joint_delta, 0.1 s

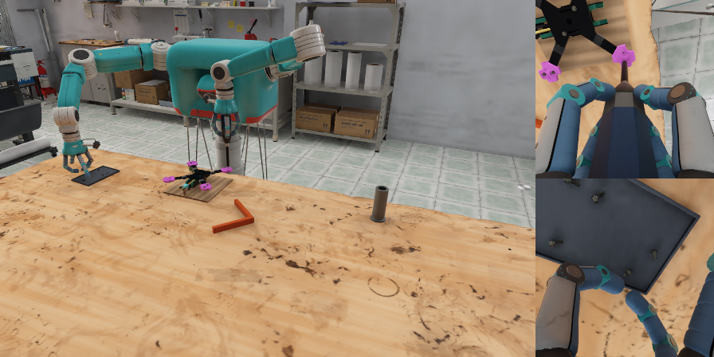R joints 76 61 -97 81 -82 58 -121, 513 -359 29, 2 4 -100, 90 -44 0, 8, tips 0 -10 111, 96 0 109, 0 11 111, -96 0 109. L joints 103 61 -94 133 -82 70 -58, 326 175 192, 1 0 -100, -84 -54 0, 27, tips 0 20 122, 21 0 122, 0 -20 122, -20 0 122. Torso joints 421. Base. Camera 1450 790 635, -83 -34 -44, -38 93 0

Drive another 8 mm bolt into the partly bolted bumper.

R500500500500500500500499t500500500i500500500m500501500r501500501 L501500499498503505497485t500475484i464502473m499536474r535502475 B500500500
